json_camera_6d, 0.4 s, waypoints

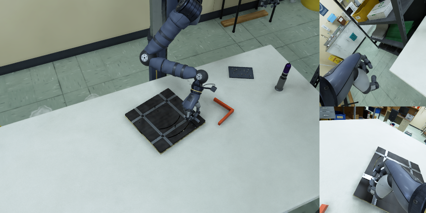R 180 62 1665, 21 79 57, -76 50 -42, 2, tips 18 35 107, 19 59 108, 6 45 63, -10 43 56, -22 42 51. L 658 -598 1928, 1 64 77, -100 -1 2, 12, tips 17 -27 106, 17 -66 108, 7 -43 75, -10 -40 66, -22 -39 60. Base. Camera 1369, 0 -64 -77
{"right": {"position": [0.180, 0.062, 1.665], "rotation": [0.619, 0.345, -0.706, -0.757, 0.502, -0.419], "gripper": 0.002, "thumb": [0.018, 0.035, 0.107], "index": [0.019, 0.059, 0.108], "middle": [0.006, 0.045, 0.063], "ring": [-0.010, 0.043, 0.056], "little": [-0.022, 0.042, 0.051]}, "left": {"position": [0.658, -0.598, 1.928], "rotation": [-0.027, 0.766, -0.643, -1.000, -0.015, 0.024], "gripper": 0.012, "thumb": [0.017, -0.027, 0.106], "index": [0.017, -0.066, 0.108], "middle": [0.007, -0.043, 0.075], "ring": [-0.010, -0.040, 0.066], "little": [-0.022, -0.039, 0.060]}, "base": [0.000, 0.000, 0.000]}

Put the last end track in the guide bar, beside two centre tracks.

{"right": {"position": [0.172, 0.082, 1.679], "rotation": [0.607, 0.362, -0.707, -0.768, 0.493, -0.408], "gripper": 0.001, "thumb": [0.018, 0.040, 0.104], "index": [0.020, 0.053, 0.105], "middle": [0.007, 0.045, 0.063], "ring": [-0.010, 0.044, 0.056], "little": [-0.021, 0.041, 0.051]}, "left": {"position": [0.658, -0.598, 1.928], "rotation": [-0.032, 0.769, -0.638, -0.999, -0.019, 0.027], "gripper": 0.014, "thumb": [0.017, -0.027, 0.105], "index": [0.017, -0.067, 0.107], "middle": [0.007, -0.043, 0.075], "ring": [-0.010, -0.040, 0.066], "little": [-0.021, -0.039, 0.060]}, "base": [0.000, 0.000, 0.000]}
